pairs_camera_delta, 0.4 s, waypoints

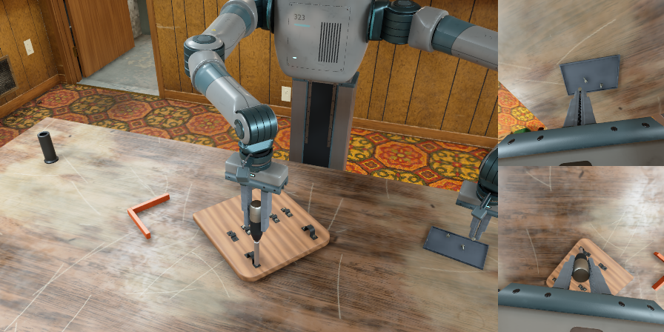R 18 130 1027, 1 82 57, -89 -25 37, 31. L 588 173 1151, 17 64 75, -84 -30 45, 3. Base. Camera 857, -1 -82 -57

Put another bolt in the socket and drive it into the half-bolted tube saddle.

R: position x=+1 y=+5 z=+4 rotation rx=-0.1 ry=-0.1 rz=+0.1 grip=-9 | L: position x=-39 y=-22 z=-1 rotation rx=-8.2 ry=-27.1 rz=-15.8 grip=-2 | base forward=+0 left=+0 turn_left=+0.0
